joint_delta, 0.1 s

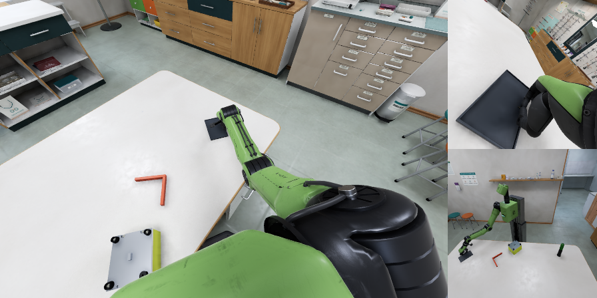R joints 33 7 60 -56 0, 672 -248 766, 1 -11 -99, 100 -7 2, 0, tips 18 40 105, 19 54 107, 6 44 66, -10 42 58. Torso joints 691. Base. Head -22 56. Camera 116 -27 1435, 52 -21 -83, -38 -93 0

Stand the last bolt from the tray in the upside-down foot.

R502502522474497500t500501500i500499499m500500501r500500501 B500500500 E500499
